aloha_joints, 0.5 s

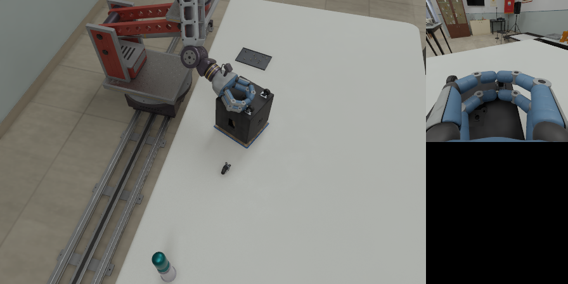R joints 71 46 95 115 52 -54, 724 -658 199, 89 -37 -28, -39 -92 0, 0, tips 18 -7 129, 18 7 130, -18 9 131, -18 -9 130. Torso joints 355. Base. Camera 799 -1332 1001, -16 52 -84, 96 29 0
[1.231, 0.810, 1.658, 2.010, 0.900, -0.940, 0.00, 0.018, -0.007, 0.129, 0.018, 0.007, 0.130, -0.018, 0.009, 0.131, -0.018, -0.009, 0.130, 0.355, 0.000, 0.000, 0.000]

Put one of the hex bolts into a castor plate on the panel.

[1.229, 0.812, 1.659, 2.014, 0.901, -0.945, 0.00, 0.018, -0.006, 0.130, 0.018, 0.007, 0.129, -0.018, 0.006, 0.130, -0.018, -0.006, 0.129, 0.355, 0.000, 0.000, 0.000]
